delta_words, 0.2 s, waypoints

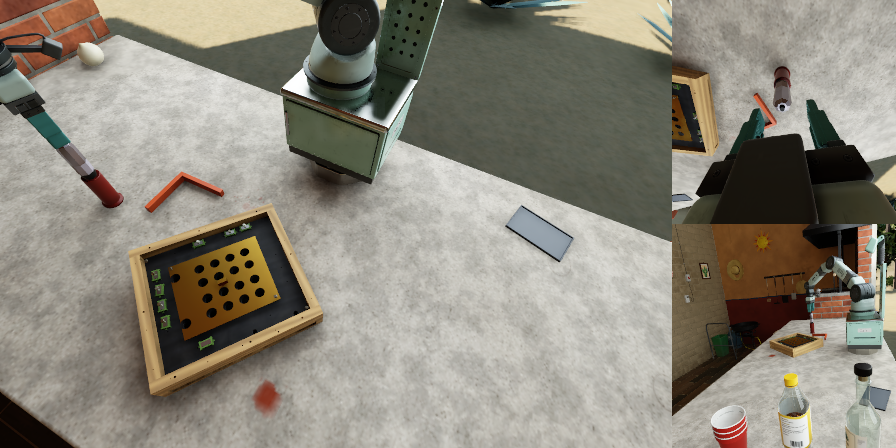R -523 426 466, 0 100 0, -75 0 66, 62. Camera 644, 5 84 54, 100 -6 0

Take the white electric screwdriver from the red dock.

R right 2 down 4 near 2 ccw 3 close 5
